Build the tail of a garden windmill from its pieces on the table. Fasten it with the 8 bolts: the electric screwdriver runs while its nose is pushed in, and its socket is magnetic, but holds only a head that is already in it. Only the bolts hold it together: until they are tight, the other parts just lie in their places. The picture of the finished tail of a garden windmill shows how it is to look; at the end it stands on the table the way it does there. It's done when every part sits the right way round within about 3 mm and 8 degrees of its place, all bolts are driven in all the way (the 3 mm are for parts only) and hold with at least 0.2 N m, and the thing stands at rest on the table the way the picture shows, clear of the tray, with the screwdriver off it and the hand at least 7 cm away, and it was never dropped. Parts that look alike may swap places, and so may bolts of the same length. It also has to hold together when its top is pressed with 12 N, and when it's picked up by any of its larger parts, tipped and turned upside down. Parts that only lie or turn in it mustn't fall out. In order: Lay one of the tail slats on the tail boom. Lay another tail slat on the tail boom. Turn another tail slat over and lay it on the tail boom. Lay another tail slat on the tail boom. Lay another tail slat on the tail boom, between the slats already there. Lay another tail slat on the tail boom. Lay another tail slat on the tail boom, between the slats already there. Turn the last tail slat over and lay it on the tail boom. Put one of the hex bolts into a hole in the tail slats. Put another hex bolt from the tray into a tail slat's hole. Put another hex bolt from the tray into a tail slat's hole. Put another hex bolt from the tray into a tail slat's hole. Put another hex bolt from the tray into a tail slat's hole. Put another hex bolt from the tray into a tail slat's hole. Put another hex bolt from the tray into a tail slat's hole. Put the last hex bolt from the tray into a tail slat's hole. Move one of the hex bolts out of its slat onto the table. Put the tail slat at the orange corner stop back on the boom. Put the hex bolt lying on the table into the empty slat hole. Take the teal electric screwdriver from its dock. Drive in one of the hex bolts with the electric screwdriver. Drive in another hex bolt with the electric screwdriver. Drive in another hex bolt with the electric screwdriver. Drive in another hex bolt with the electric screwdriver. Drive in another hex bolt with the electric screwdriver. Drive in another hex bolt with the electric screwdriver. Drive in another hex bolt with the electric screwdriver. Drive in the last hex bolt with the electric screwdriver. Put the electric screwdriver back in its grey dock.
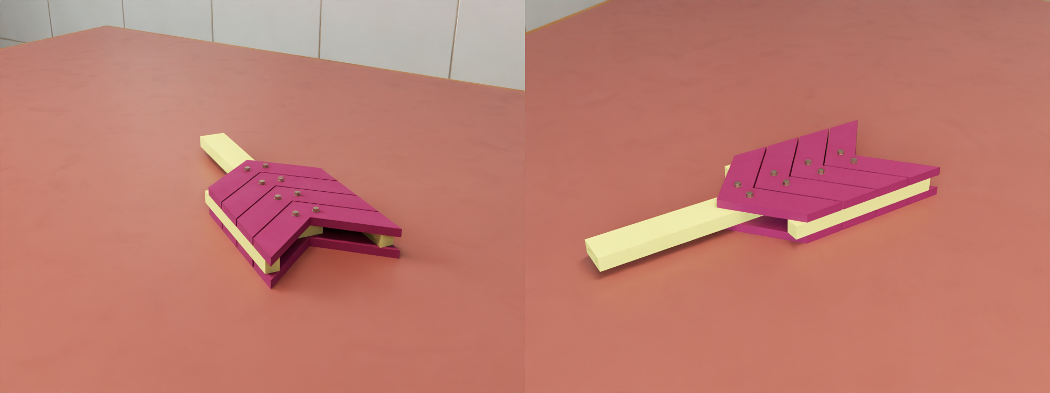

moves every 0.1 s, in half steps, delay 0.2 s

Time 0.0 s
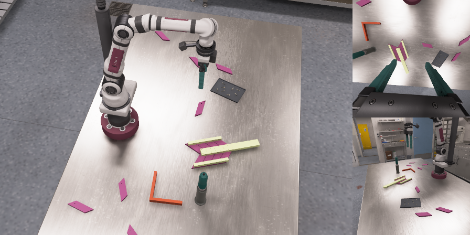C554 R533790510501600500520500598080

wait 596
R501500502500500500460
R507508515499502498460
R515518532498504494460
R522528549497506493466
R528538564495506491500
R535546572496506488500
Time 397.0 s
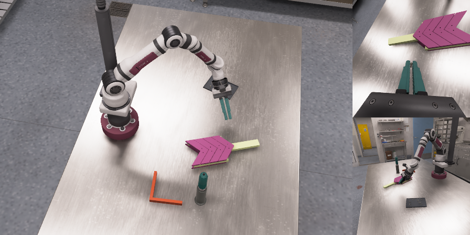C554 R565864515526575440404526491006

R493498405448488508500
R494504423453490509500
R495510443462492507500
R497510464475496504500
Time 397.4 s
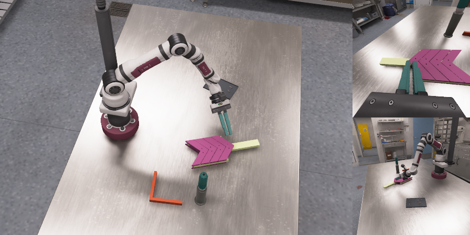C554 R564864493528551419404512474006

R501510482487498503500
R501508492
R500504497
hold
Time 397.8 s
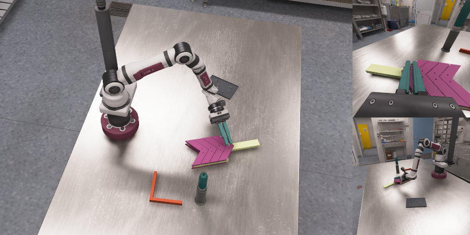C554 R564866484530535411405503469006

R500502500
hold
hold
hold
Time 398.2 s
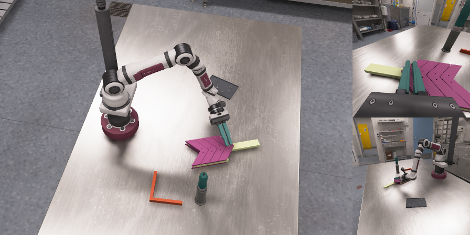C554 R564867484530535411405503469006

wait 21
R502504499
R503508498
R502508499
R501506502
R501504502
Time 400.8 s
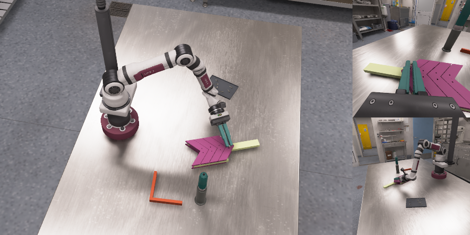C554 R564868483530535411405503469006

hold
R498502501
hold
R499502498
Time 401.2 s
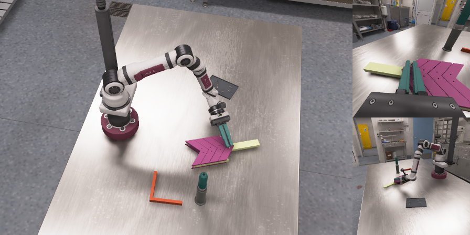C554 R564869484530535411405503469006

hold
R501500502
hold
R498502501
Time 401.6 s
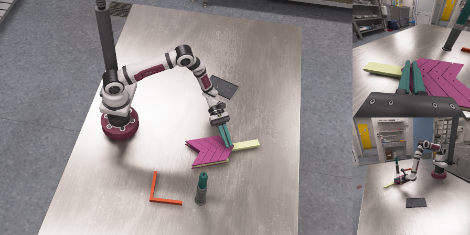C554 R564869484530535411405503469006

hold
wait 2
R502500499
hold
hold
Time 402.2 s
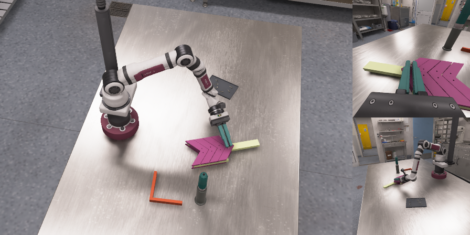C554 R564869484530535411405503469006

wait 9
R500502500
R497504500
R497504500
R500504500500500500515
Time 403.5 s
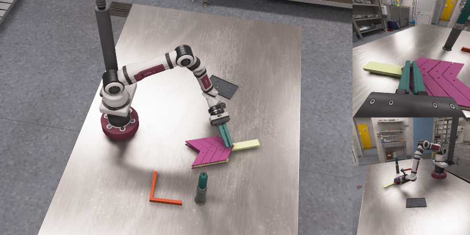C554 R564870484530535411405503469006

R500504500500500500504
hold
hold
hold
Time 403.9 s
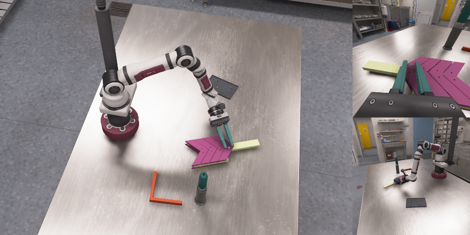C554 R564870484530535411405503469021

hold
hold
hold
hold
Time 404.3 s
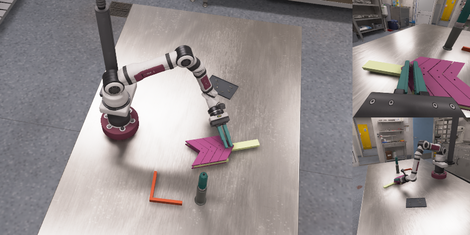C554 R564870484530535411405503469010

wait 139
R498498501
R500494503
R501488507501500502505
R501486517507500505500
R502486532516500507500
R510484551528498513500
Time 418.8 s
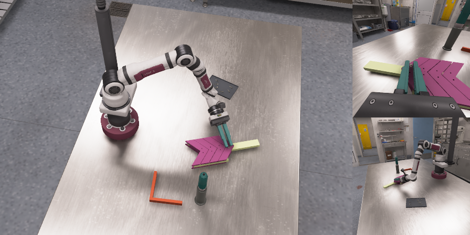C554 R564869484530535411405503469010

R514486568535498518500
R511494581542498520500
R510500592545496521500
R510502602545496521500
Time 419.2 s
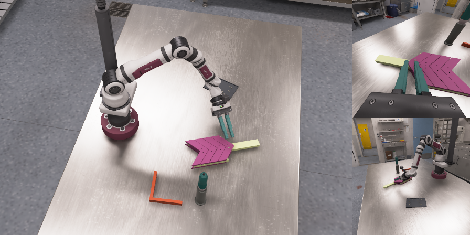C554 R565866495527553420405499468015

R512504608545496521500
R515508611546496519500
R516512613546496519500
R514516614546494519500
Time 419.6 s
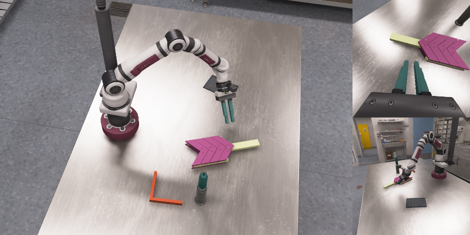C554 R568866519517582445407495465015

R511518617548494518500
R508518616551494518500
R509518613551494518500
R511520607551494518500
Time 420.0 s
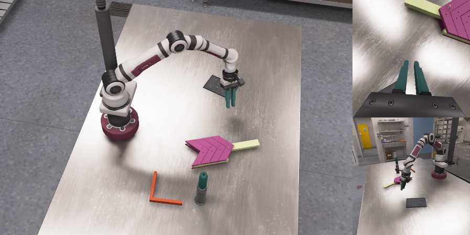C554 R570868540507595471408495461015

R512520592548496515500
R508518571541496513500
R505514547530496509500
hold
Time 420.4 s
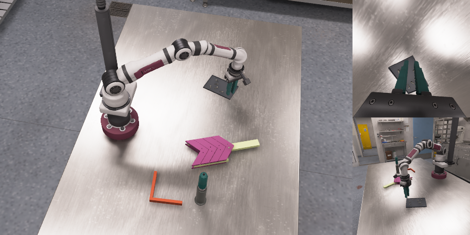C554 R572872563494600505410497456015

R501502504
hold
hold
hold
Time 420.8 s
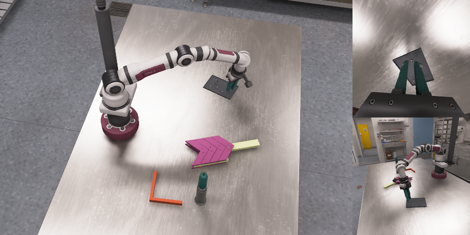C554 R573874569490598518411499454015

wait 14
R500506500
R500514500500502500500
R500518500500504500500
R499518498
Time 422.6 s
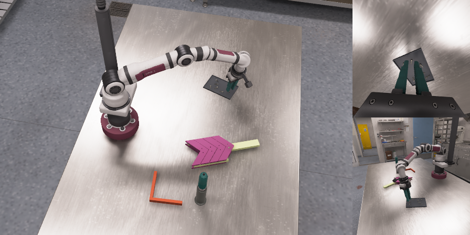C554 R573874569490598518411499454015

R499516498
R500510500
R501506502
hold
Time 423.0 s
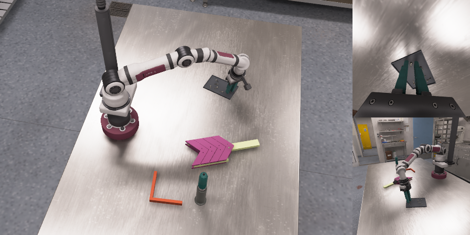C554 R573878569490598518410499455015

hold
R498504501500500500485
hold
hold
hold
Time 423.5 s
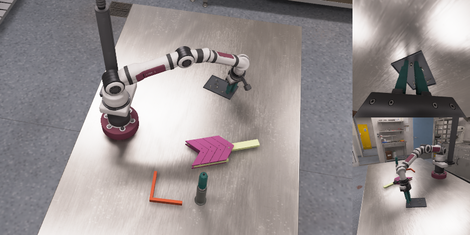C554 R573878569490598518410500455015

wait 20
R500502500
R499494496499500498500
R496484488495500497500
R492474468483502495500
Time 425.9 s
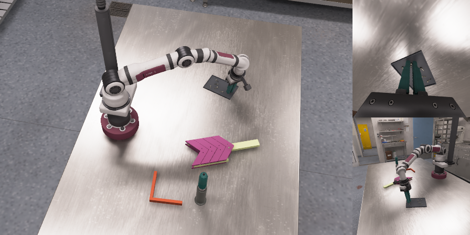C554 R573878569490598518410499455006

R488470443471502492500
R484470416460504488500
R483470396452504485500
R480472388449504484500
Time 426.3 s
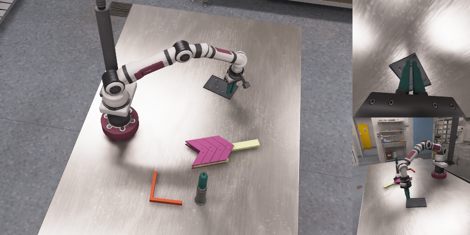C554 R571874562495600507410499457006

R477476385449504484500
R476478383451504483500
R474482385453504483500
R477486388453504483500
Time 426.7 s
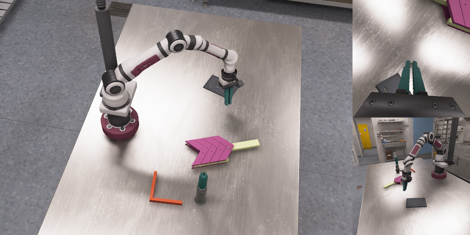C554 R567868539507596474408496460006

R481490393453506483500
R478492392452506482500
R475494392452504482500
R478496395454502481500
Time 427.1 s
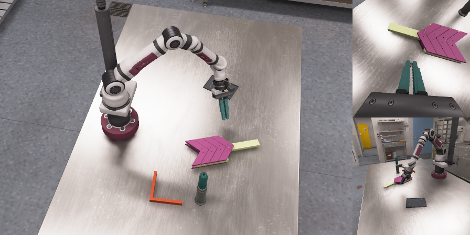C554 R562866515517581444407496465006

R480496401454502481500
R482498417457502481500
R483504434461502483500
R488508456472502487500
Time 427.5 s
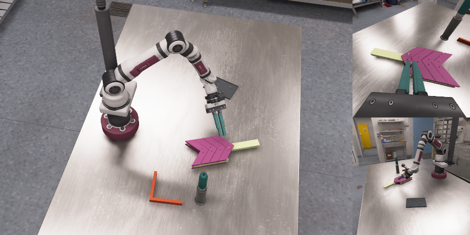C554 R557865491526553419405498468006

R494508474484500493500
R498506488492500496500
R499506496
hold
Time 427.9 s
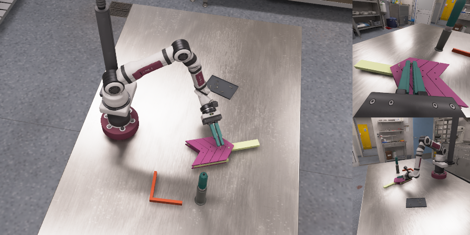C554 R555866483529536411405500469006

hold
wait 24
R502504499
R503506498
R502506499
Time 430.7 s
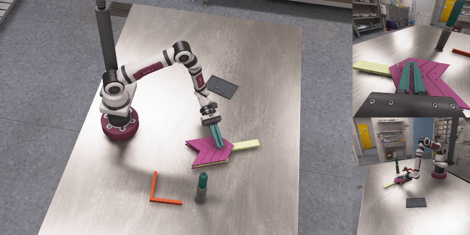C554 R554867482529535411405500469006

R500506500
hold
R501502502
R501502502
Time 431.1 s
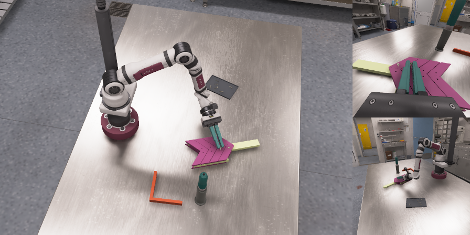C554 R555869482529535411405500469006

R500502500
R499502498
hold
R501500502
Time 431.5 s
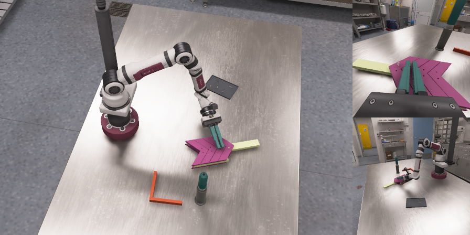C554 R555869482529535411405500469006

hold
hold
R499502498
hold
